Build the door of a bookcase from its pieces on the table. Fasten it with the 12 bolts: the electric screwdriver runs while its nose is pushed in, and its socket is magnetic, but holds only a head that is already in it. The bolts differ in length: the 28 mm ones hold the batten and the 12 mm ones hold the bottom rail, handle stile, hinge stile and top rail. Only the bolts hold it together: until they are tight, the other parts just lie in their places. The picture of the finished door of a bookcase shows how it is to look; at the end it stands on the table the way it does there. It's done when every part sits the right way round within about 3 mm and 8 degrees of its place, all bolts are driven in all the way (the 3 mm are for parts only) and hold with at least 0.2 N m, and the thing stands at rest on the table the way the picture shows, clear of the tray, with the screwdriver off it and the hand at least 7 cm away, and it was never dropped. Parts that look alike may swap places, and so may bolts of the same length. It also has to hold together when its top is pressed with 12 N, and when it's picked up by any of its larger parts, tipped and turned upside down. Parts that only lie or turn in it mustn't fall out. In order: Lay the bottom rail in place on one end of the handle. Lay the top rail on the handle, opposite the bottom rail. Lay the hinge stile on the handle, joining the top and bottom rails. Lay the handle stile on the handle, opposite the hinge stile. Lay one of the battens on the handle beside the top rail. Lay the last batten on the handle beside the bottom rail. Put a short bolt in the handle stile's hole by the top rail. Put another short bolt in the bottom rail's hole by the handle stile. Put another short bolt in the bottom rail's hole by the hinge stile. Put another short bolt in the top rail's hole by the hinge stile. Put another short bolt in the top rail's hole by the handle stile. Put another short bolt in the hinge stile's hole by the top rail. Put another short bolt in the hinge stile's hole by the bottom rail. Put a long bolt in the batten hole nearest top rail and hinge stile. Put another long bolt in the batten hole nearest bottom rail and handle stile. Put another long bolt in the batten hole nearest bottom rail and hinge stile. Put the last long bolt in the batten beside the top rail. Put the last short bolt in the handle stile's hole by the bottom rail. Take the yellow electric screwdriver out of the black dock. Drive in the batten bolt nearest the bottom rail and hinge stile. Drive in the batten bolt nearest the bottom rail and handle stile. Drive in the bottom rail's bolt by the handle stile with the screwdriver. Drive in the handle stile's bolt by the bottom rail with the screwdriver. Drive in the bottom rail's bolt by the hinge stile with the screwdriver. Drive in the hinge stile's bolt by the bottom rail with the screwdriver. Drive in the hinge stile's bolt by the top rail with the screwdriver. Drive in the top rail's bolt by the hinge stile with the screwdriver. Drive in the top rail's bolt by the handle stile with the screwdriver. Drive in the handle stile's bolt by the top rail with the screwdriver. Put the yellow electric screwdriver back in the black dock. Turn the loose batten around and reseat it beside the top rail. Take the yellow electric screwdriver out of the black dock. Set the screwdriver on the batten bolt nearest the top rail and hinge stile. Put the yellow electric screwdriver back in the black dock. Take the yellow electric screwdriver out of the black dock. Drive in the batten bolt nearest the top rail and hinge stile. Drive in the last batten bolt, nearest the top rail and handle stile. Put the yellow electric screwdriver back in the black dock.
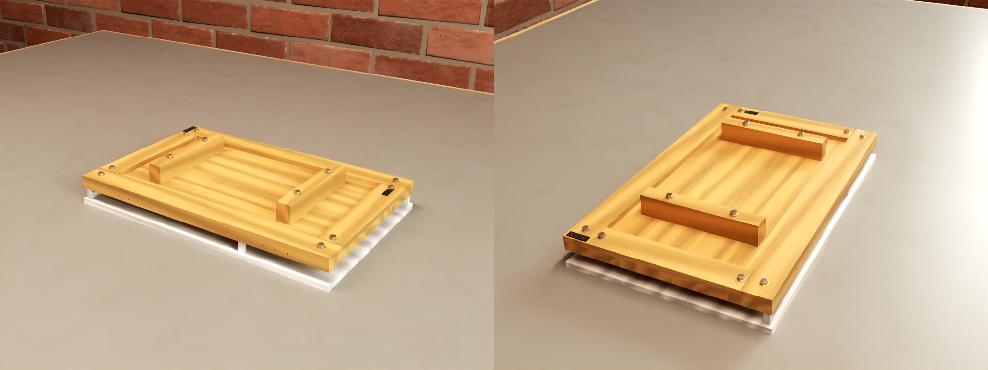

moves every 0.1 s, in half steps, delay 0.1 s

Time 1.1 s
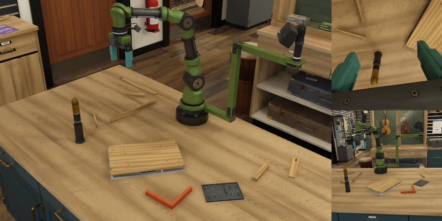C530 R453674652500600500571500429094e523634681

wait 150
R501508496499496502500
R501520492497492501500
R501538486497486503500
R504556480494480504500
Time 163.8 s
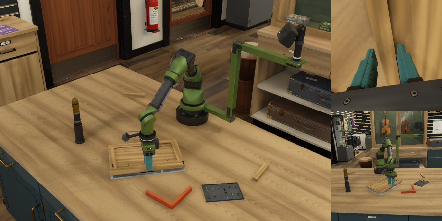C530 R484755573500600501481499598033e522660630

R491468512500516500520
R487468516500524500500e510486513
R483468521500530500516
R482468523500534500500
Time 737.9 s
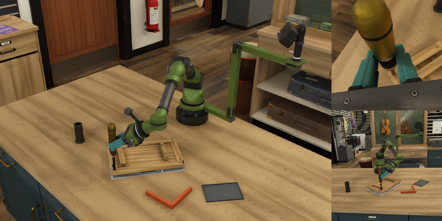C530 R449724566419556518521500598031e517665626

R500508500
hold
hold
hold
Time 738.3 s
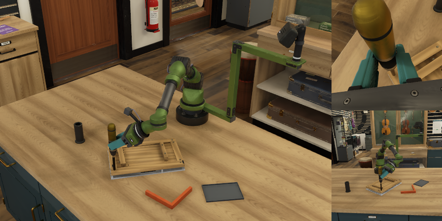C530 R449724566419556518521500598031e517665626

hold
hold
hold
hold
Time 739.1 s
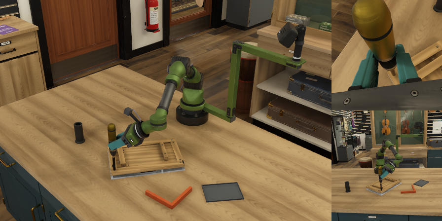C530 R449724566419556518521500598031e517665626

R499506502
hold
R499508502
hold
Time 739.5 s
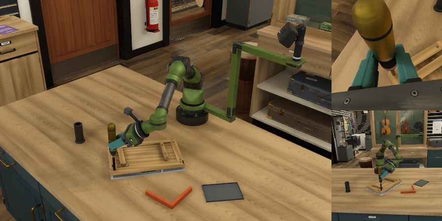C530 R449724567419557517521500598031e517665627

hold
hold
R498508499
hold
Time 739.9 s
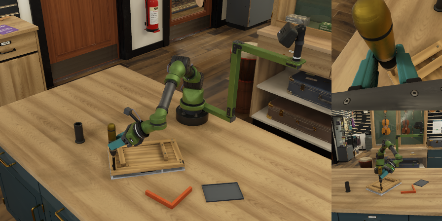C530 R449724567419557517521500598031e517665627

hold
hold
R499508502
hold
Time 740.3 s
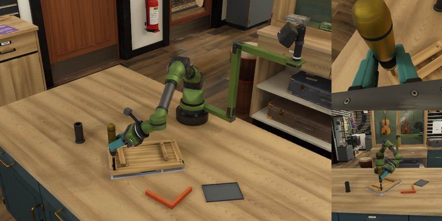C530 R449724566420557518521500598031e517665626

hold
hold
hold
hold
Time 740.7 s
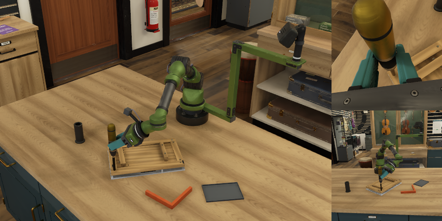C530 R449724567420557517521500598031e517665626

R500508500
hold
hold
hold
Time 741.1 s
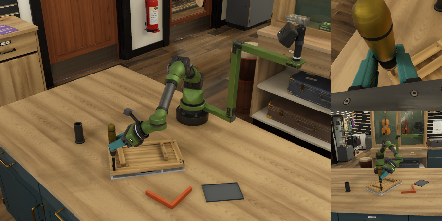C530 R449724567420557517521500598031e517665626

R500508500
hold
hold
hold
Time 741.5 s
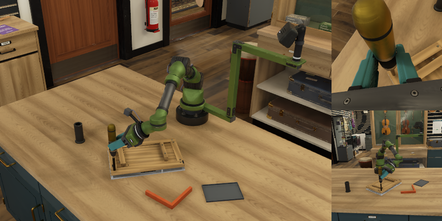C530 R449725566419557518521500598031e517665626

R499508502
hold
hold
R500508500
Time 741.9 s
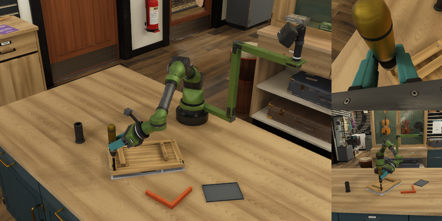C530 R449725567419557517521500598031e517665626

hold
hold
R499508502
hold
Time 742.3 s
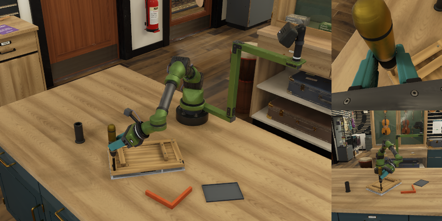C530 R449725566419557517521500598031e517665626

R499508502
hold
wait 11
R500506500
R500502500500498500500
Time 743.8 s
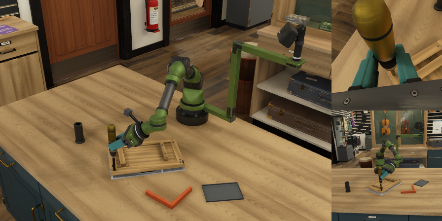C530 R449725567420557517521500598031e517665626

R500498500500496500500
R500498500501494498500
R500498500501494498500
R500494500500496500500
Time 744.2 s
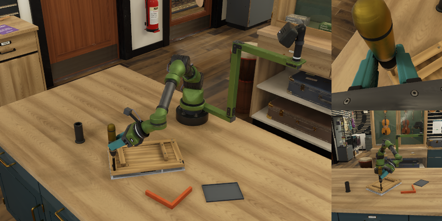C530 R449724566419557515518500598031e517664627

R500494500500496500500
R500492500
R500490500
R502490501500504500500
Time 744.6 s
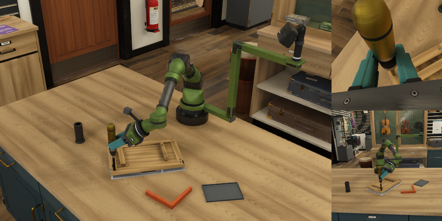C530 R449724567419557513515500599031e517663628

R502492501
R500490500
R498490499
R497490501
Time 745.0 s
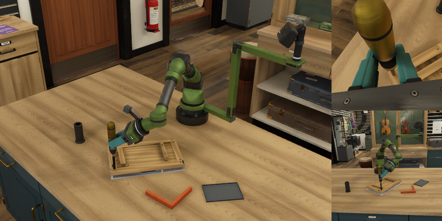C530 R449722567419557514517500599031e517663628

R496494505
R492498510
R490500509
R493498506
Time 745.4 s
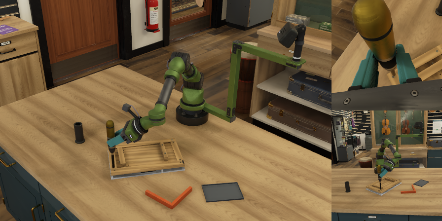C530 R447721568419557514517500599031e517662629

R497498503
hold
hold
R500498500
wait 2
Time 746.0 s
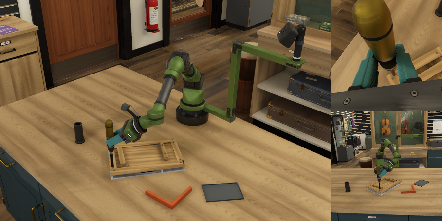C530 R447721568419557514517500599031e516661630

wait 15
R496498505
R490494513
R481490527
R470484542
R458480556500502500500
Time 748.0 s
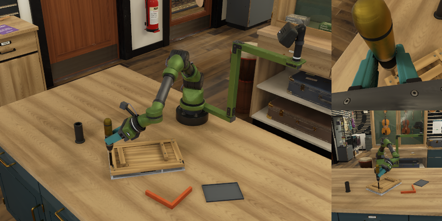C530 R444720571419557514517500599031e516659632

R448476570500504500500
R444474577502504501500
R443474578502504501500
R443474578500504500500
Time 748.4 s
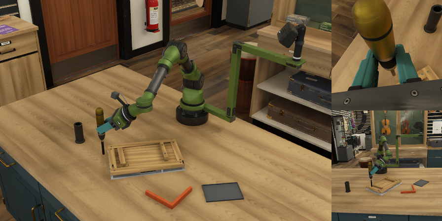C530 R434716586420557516519500598031e513652640

R443474578500504500500
R443474578500504500500
R443472578499504502500
R443472578499504502500
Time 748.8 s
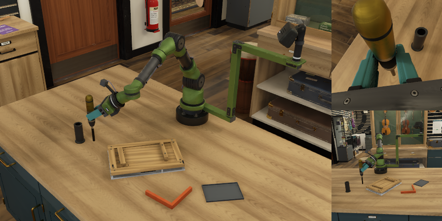C530 R422710603420558518522499598031e510647650

R443472578500504500500
R444472577502504501500
R445474573
R452482565499502502500
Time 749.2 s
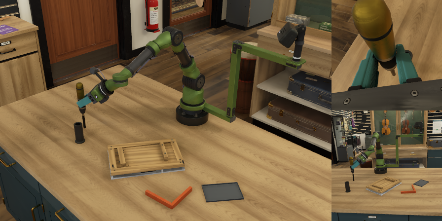C530 R409705620421557520524500597031e508644657

R461494553499504502500
R475504535
R486512518
R494512509500500500500
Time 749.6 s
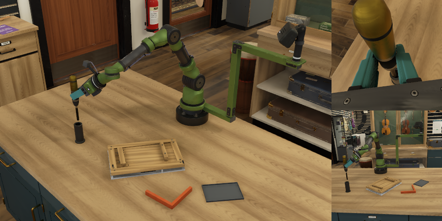C530 R401703631421557522526500596031e506644661

hold
hold
R500500500
hold
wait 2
